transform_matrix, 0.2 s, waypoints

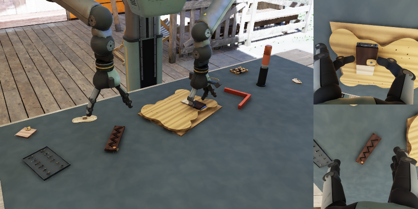R 499 -475 133, 0 0 -100, 0 100 0, 126, tips 0 -75 145, 23 74 147, 0 74 147, -23 74 147. L 511 -67 37, -3 3 -100, 29 -96 -4, 49, tips 0 35 129, 23 -95 136, 0 -32 131, -23 -96 134. Base. Camera 1342 -773 644, -75 44 -50, 51 86 0
right matrix: -1.000 -0.001 -0.003 0.499 -0.001 1.000 0.000 -0.475 0.003 0.000 -1.000 0.133; gripper: 0.126; thumb: 0.000 -0.075 0.145; index: 0.023 0.074 0.147; middle: 0.000 0.074 0.147; ring: -0.023 0.074 0.147
left matrix: 0.958 0.287 -0.026 0.511 0.288 -0.957 0.034 -0.067 -0.015 -0.040 -0.999 0.037; gripper: 0.049; thumb: 0.000 0.035 0.129; index: 0.023 -0.095 0.136; middle: 0.000 -0.032 0.131; ring: -0.023 -0.096 0.134
base: 0.000 0.000 0.000

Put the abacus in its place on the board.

left matrix: 0.958 0.287 -0.027 0.512 0.288 -0.957 0.034 -0.067 -0.016 -0.040 -0.999 0.058; thumb: 0.000 0.034 0.129; index: 0.023 -0.098 0.133; middle: 0.000 -0.033 0.131; ring: -0.023 -0.102 0.129
